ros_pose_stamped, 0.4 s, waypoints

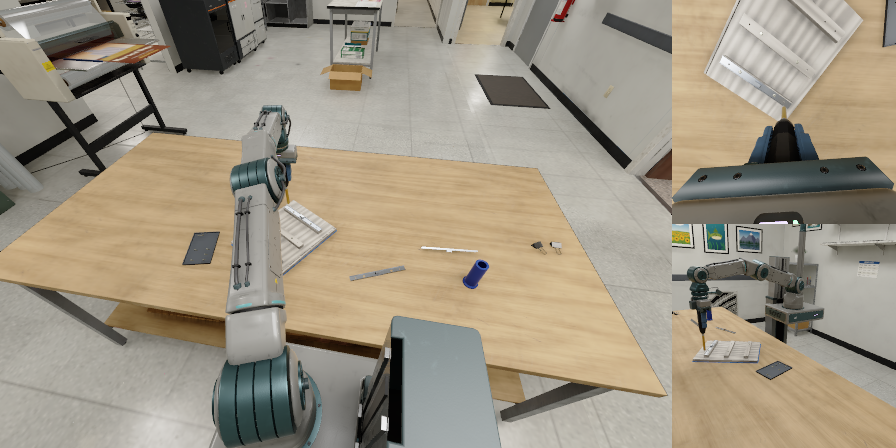R 266 -689 181, 0 1 -100, 99 15 0, 29. Base. Head -80 47. Camera -62 71 786, 12 -67 -73, -98 -17 0
pose: {position: {x: 0.2663, y: -0.6893, z: 0.1813}, orientation: {x: -0.653, y: -0.758, z: -0.002, w: 0.003}}
gripper: {position: 0.0294}
base: {forward: 0.0000, left: 0.0000, turn_left: 0.000}
head: {pan: -1.395, tilt: 0.816}

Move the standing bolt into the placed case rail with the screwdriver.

pose: {position: {x: 0.2644, y: -0.6816, z: 0.1772}, orientation: {x: -0.651, y: -0.759, z: 0.000, w: -0.001}}
gripper: {position: 0.0195}
head: {pan: -1.389, tilt: 0.816}
